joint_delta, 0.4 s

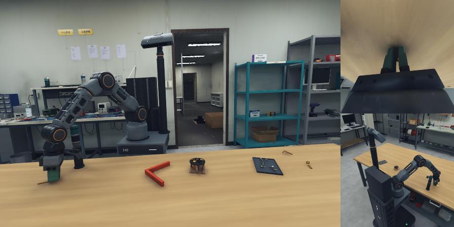R joints 26 41 95 -7 38 41, 515 -242 17, 6 -11 -99, 89 46 0, 11. Torso joints 405. Base. Camera 1129 317 369, -99 -8 -15, -8 100 -4

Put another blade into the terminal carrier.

R499488500502512499497 B500500500
